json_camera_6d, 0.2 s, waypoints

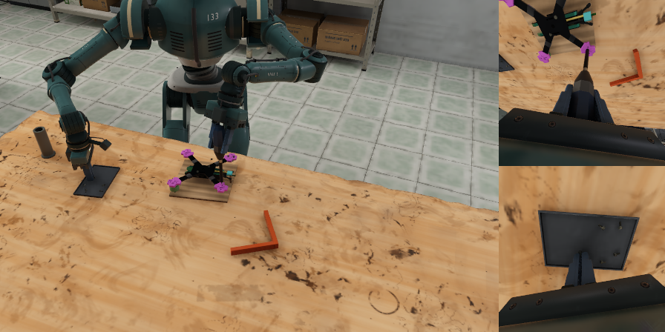R -522 33 1361, 0 77 64, 14 63 -76, 3. L -88 -54 1172, -25 93 29, 83 36 -43, 34. Base. Camera 905, 0 -77 -63
{"right": {"position": [-0.522, 0.033, 1.361], "rotation": [0.990, -0.093, 0.108, 0.142, 0.631, -0.762], "gripper": 0.003}, "left": {"position": [-0.088, -0.054, 1.172], "rotation": [0.499, -0.131, 0.857, 0.830, 0.356, -0.429], "gripper": 0.034}, "base": [0.000, 0.000, 0.000]}

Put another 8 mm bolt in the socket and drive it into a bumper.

{"right": {"position": [-0.522, 0.033, 1.362], "rotation": [0.990, -0.093, 0.108, 0.143, 0.632, -0.761], "gripper": 0.000}, "left": {"position": [-0.087, -0.053, 1.174], "rotation": [0.499, -0.132, 0.857, 0.830, 0.356, -0.429], "gripper": 0.000}, "base": [0.000, 0.000, 0.000]}
